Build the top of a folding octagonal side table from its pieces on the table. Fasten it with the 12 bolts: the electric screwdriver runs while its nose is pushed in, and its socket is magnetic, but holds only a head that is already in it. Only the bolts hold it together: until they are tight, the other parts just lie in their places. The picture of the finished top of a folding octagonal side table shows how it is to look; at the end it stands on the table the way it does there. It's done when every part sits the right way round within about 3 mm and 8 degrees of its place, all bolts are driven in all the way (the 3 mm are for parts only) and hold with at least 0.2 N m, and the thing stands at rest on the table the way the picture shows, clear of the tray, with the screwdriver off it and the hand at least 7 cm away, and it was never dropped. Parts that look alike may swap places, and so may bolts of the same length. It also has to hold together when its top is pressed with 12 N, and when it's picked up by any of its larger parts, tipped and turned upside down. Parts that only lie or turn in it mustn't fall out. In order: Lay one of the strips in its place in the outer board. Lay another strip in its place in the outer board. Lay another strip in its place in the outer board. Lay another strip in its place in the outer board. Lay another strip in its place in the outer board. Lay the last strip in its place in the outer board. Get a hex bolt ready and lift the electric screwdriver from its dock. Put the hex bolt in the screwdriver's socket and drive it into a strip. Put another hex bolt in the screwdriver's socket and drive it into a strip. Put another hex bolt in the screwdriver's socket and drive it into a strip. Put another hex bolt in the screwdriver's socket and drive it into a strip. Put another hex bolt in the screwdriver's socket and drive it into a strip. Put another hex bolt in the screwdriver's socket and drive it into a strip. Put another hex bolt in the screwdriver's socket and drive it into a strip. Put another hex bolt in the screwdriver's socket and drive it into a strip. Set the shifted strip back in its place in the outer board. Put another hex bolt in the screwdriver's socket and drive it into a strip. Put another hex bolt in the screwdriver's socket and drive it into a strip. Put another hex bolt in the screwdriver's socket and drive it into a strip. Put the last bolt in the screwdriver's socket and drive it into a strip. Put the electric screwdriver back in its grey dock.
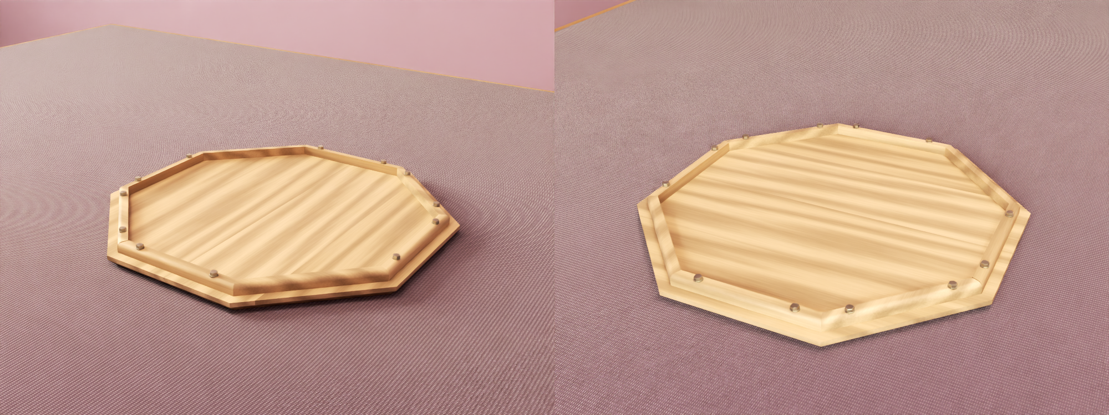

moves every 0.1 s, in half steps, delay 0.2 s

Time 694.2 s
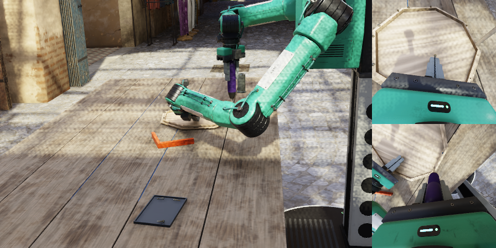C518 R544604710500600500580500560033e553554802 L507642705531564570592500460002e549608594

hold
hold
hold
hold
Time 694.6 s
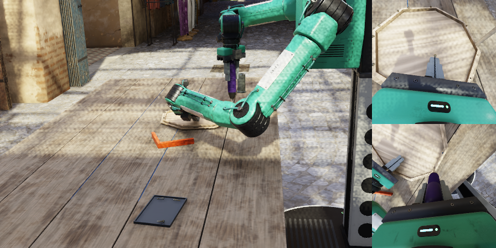C518 R544604710500600500580500559033e553554802 L507642705531564570592500460002e549608594

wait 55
R503506501
R500498500
R500482500
R499462498
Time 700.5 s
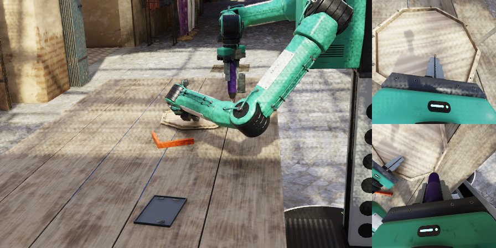C518 R544604710500600500580500559033e553553802 L507642705531564570592500460002e549608594

R493436497
R483414496 L503504501
R466414495e486446490 L503502501
R439428493 L503496498
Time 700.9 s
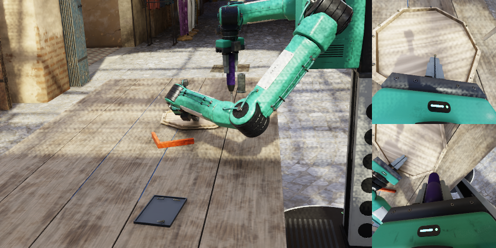C518 R542592709500600500580500559033e551547801 L507642705531564570592500460002e549608594

R420452493 L503484498505500497500
R416472493 L502470499515500493500
R416484493 L501462497526500489500
R419492491 L502460496537500484500
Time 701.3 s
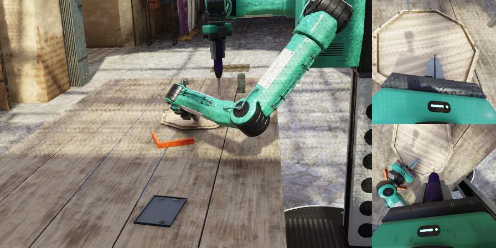C518 R526581708501600500580499559033e548540797 L507640705532560573592500460002e550607594

R426496492 L502464496542500481500
R439500493 L501468497541500482500
R456504497 L500472500537500484500
R476506499 L502478499530500488500
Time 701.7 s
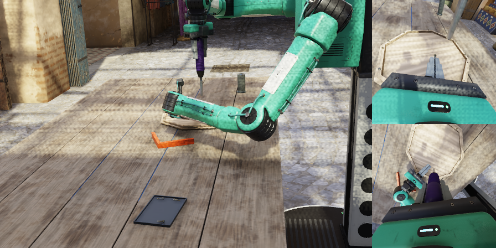C518 R511580706501600500580500559033e545539792 L507633704538536585592500460002e555611594

R489506497 L504484500522500491500
L504488500513500494500
L502494499508500497500
L502498499
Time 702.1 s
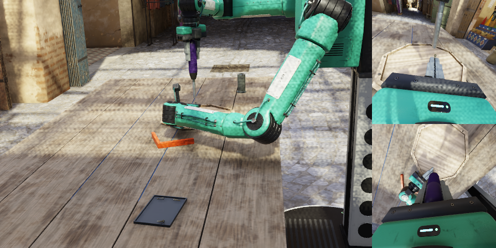C518 R506582706500600500580500559033e543539790 L507628704540514591592500460002e560616598

hold
hold
hold
hold
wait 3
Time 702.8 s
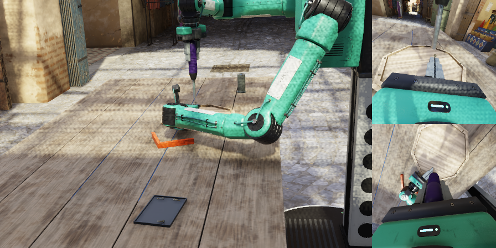C518 R506582706500600500580500559033e543539790 L507628704540513591592500460002e560616598

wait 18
R503498498
R506502494
R507506493
R507508493
R506508494 L502496499
R505508497
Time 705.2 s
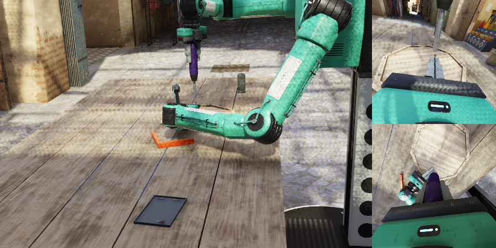C518 R507583705500600500580500559033e543540789 L507628704540513591592500460002e560616598

R503506501
R504508502
R501512502
R503516501 L501494502502500499500
